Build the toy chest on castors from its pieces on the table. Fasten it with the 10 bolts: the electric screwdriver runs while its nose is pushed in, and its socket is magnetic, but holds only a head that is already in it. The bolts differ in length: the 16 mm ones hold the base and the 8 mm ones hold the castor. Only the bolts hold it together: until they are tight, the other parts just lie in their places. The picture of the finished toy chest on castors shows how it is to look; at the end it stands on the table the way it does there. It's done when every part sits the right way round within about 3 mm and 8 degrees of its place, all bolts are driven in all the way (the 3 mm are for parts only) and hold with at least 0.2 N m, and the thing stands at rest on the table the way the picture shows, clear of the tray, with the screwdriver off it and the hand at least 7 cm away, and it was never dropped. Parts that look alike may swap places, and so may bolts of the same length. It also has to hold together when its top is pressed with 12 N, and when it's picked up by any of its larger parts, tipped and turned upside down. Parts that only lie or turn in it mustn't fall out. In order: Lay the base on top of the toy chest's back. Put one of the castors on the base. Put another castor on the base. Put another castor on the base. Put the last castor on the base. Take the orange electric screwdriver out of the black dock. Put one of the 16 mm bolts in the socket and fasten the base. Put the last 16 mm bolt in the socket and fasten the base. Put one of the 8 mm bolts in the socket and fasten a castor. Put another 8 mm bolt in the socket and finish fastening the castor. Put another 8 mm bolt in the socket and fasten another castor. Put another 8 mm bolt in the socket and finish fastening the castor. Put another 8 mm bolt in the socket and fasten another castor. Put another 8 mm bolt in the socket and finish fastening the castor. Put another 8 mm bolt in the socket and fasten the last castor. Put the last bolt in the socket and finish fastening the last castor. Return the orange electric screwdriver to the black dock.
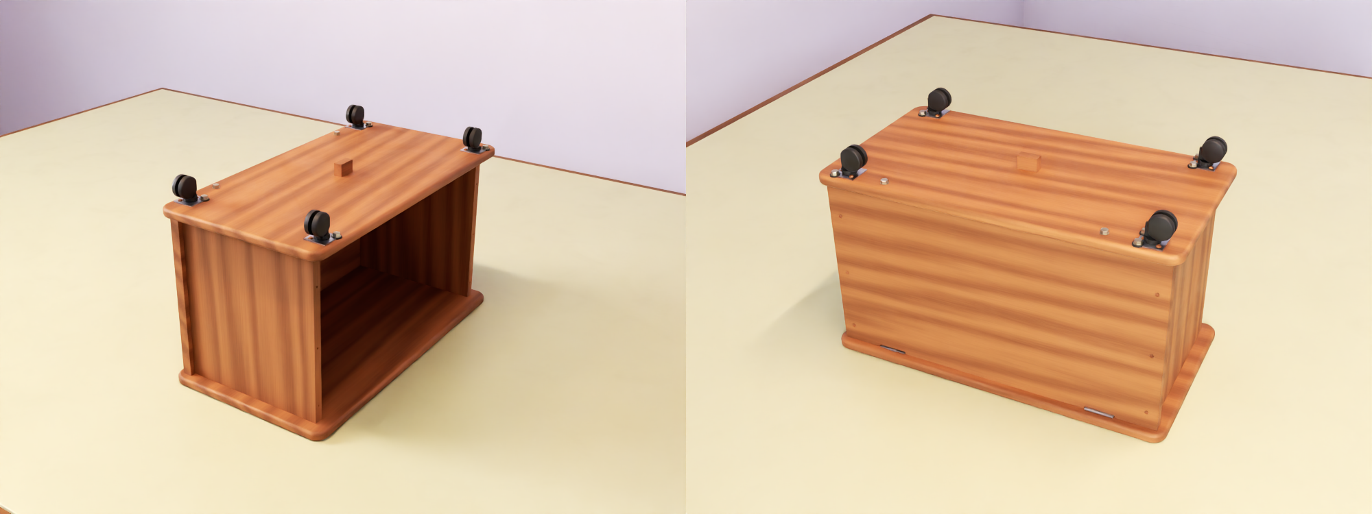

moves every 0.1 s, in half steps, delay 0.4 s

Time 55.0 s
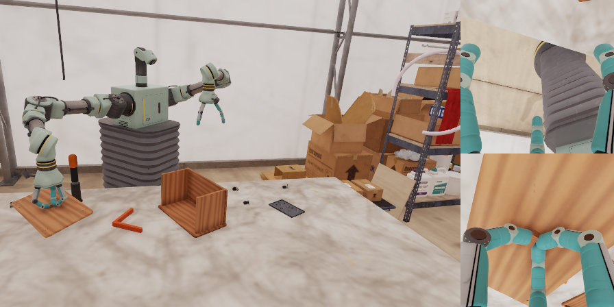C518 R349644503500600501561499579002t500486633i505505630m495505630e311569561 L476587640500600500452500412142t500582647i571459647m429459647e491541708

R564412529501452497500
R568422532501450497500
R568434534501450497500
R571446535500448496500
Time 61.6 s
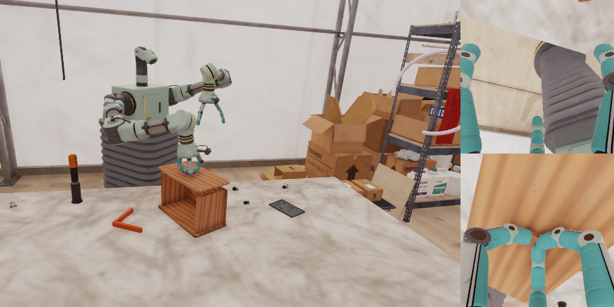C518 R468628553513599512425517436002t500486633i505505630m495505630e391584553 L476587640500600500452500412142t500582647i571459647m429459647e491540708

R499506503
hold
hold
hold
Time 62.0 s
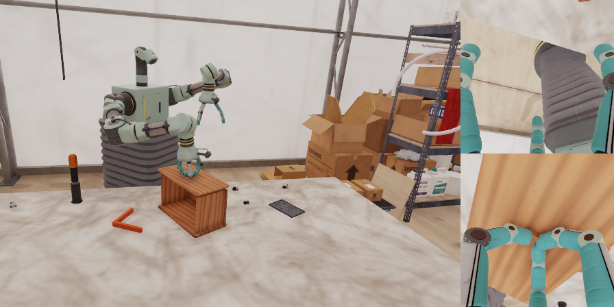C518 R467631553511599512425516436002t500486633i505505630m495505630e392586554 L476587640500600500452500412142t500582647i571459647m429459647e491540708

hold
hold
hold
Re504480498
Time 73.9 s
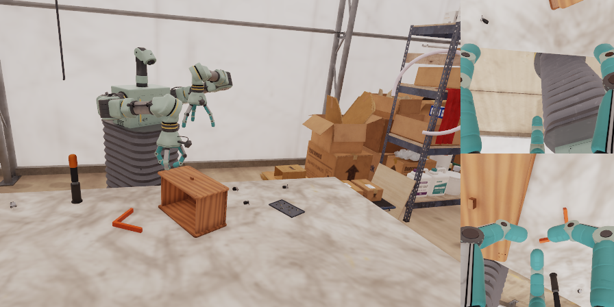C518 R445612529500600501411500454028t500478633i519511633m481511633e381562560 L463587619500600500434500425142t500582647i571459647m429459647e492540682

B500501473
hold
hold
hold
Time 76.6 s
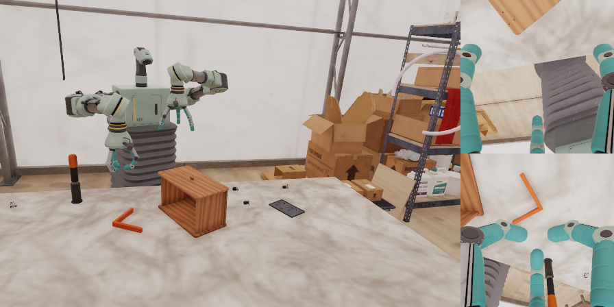C518 R405612518500600501403500476028t500478633i519511633m481511633e351563563 L444587601500600500418500443142t500581647i569460647m431460647e487541656

L605586545500532500500t500511496i513492495m487492495
L611588547500532500500t500508496i521488498m479488498
L611590549500532500500t500513497i526485499m474485499
L611590547500532500500t500496498i508495499m492495499
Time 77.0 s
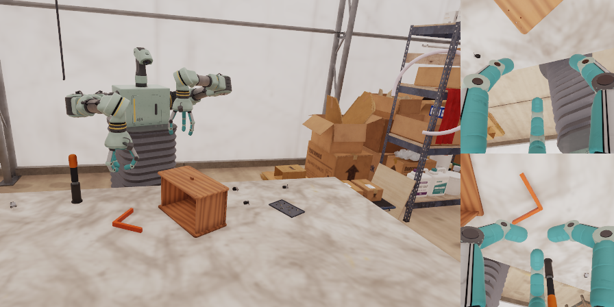C518 R405612518500600501403500476028t500478633i519511633m481511633e351563563 L452594604500600500413500450067t500550652i532482652m468482652e494545660

L610592545500534500500t500497499i502499499m498499499
L609592543500534500500i496502500m504502500
L608592541500534500500t500495500i496502500m504502500
L608592541500534500500t500490500i492505500m508505500
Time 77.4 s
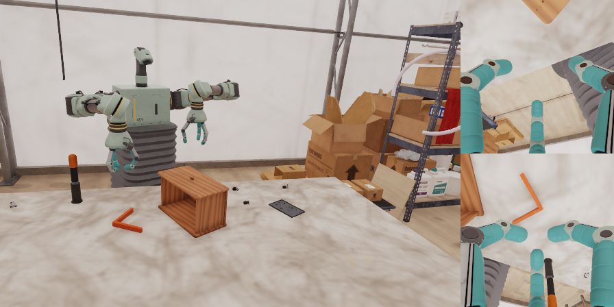C518 R406612518500600501403500476028t500478633i519511633m481511633e351563563 L468607611500600500406500465082t500552648i541476647m459476647e504553671

L607590544498532501500t500488500i490506500m510506500
L608590546498532501500t500495499i493504499m507504499
L608590546499532498500t500483496i478513493m522513493
L605588545499532498500t500479493i473516489m527516489
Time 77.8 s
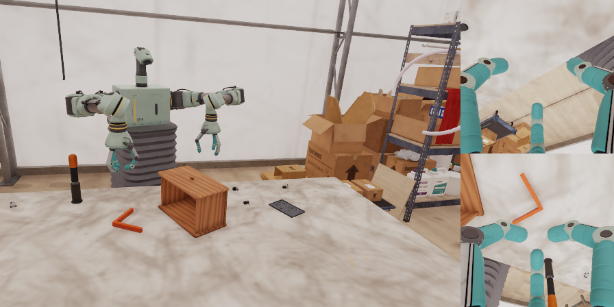C518 R406612518500600501403500476028t500478633i519511633m481511633e351563563 L485621617500600500402500482081t500549647i542476647m458476647e511560682

L599582541499530498500t500470488i465520480m535520480
L586572535499528498500t500475490i473515484m527515484
L566556529500522500500t500482493i482510490m518510490
L548540521499516498500t500487496i484507493m516507493
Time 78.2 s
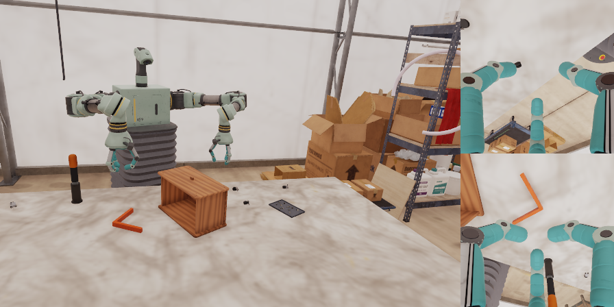C518 R406612519500600501403500476028t500478633i519511633m481511633e351563563 L501635624499600500400499499055t500537646i530483646m470483646e516568692

Lt500489496i485507493m515507493
L512510508t500513507i516489511m484489511
hold
L501498502500500500500i515489508m485489508
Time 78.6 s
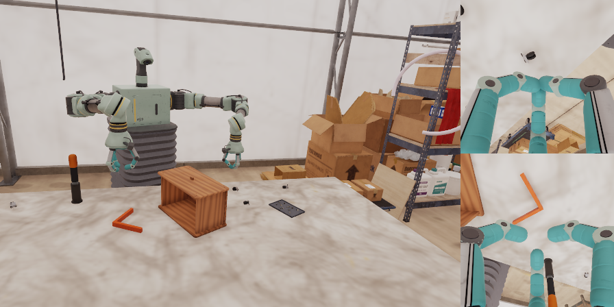C518 R406612519500600501403500476028t500478633i519511633m481511633e351563563 L515647629499600500401499514000t500510638i505499635m495499635e517573698

hold
hold
hold
Lt500501500
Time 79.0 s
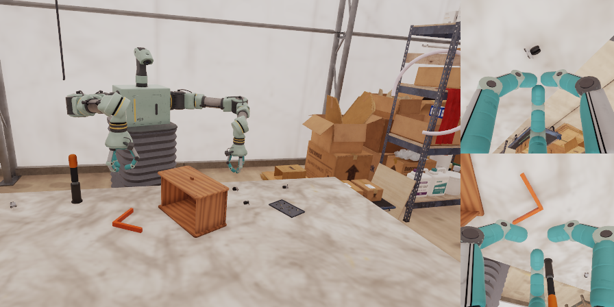C518 R406612519500600501403500476028t500478633i519511633m481511633e351563563 L518650631500600500402500518016t500518644i513493644m487493644e518575700

hold
Lt500501500
hold
hold
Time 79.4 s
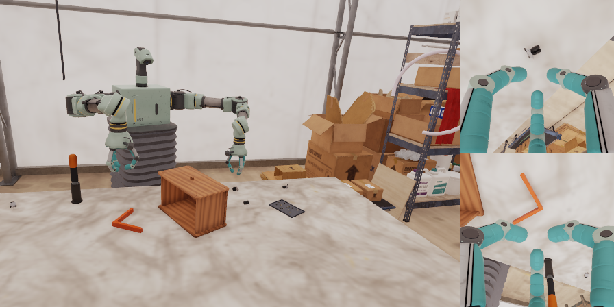C518 R406612519500600501403500476028t500478633i519511633m481511633e351563563 L519650631500600500402500518031t500522646i521488647m479488647e518575700

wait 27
L497498503
L496506502
L494516500500502500500i499500500m501500500
L490534498500506500500t500497499i495503498m505503498
L487550495500508500500t500492497i489506495m511506495
L484564492500510500500t500486494i482510491m518510491
L483570490500510500500t500485494i482510490m518510490
L483562490500510500500t500493498i491505496m509505496
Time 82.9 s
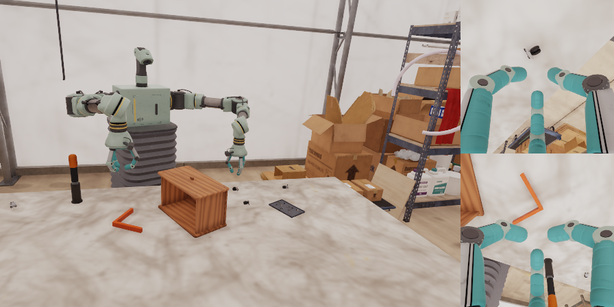C518 R406612519500600501403500476028t500478633i519511633m481511633e351563563 L518651631500600500402500518032t500524646i521488647m479488647e518575700

L486546493500508500500t500510506i512493507m488493507
L492526497t500511505
L495512498
hold
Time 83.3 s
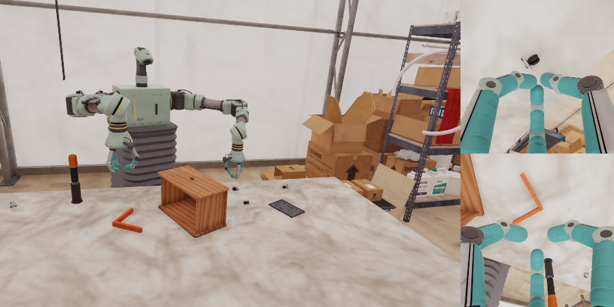C518 R406612519500600501403500476028t500478633i519511633m481511633e351563563 L517660629499600500402499522001t500511641i506497640m494497640e517580697

hold
hold
hold
hold
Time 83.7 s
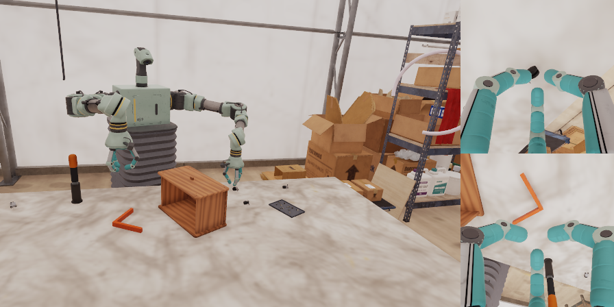C518 R406612519500600501403500476028t500478633i519511633m481511633e351563563 L515666628499600500403499525022t500520646i516491646m484491646e516583695

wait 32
L499500503
L499506503
L499516503499502498500
L498524501
L498530501
L498528501
L498524501
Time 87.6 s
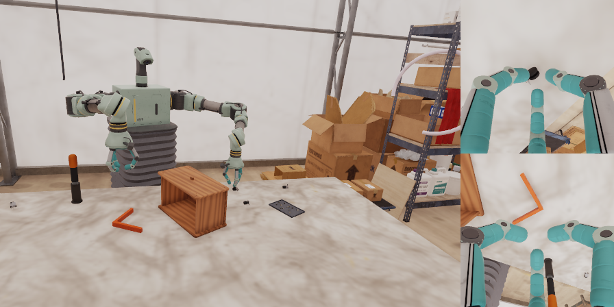C518 R406612519500600501403500476028t500478633i519511633m481511633e351563563 L515667628499600500403499526025t500520646i518490647m482490647e516584695

L498518501
L498510501
hold
L498500501498500501500
